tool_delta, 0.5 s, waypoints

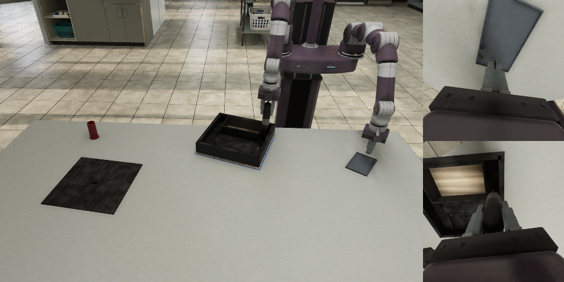R 262 697 1261, 0 100 0, 96 1 -27, 35. L 718 815 1119, 6 99 8, -84 1 54, 2. Base. Camera 877, 0 56 83, 100 0 0

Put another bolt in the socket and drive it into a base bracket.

R500499478500500500490 L501500500500500500498 B500500500
